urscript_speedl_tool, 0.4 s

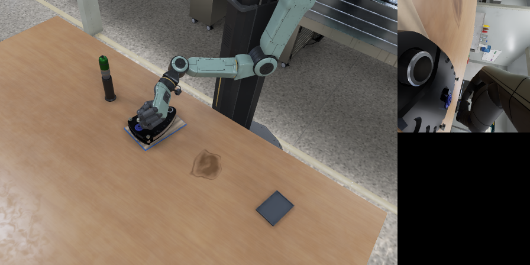R -161 915 785, -82 48 -32, 32 -8 -94, 0, tips 23 45 128, 25 64 131, 8 52 84, -14 50 75. Base. Camera 998, 6 77 63, 100 -7 0

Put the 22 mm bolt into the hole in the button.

speedl(in_tool([0.016, -0.011, 0.019, 0.01, -0.06, -0.03]), a=5)
rq_move(255)
set_thumb([0.000, 0.000, 0.000])
set_index([0.000, 0.000, 0.000])
set_middle([0.000, 0.000, 0.000])
set_ring([0.000, 0.000, 0.000])
set_base([0.000, 0.000, 0.000])
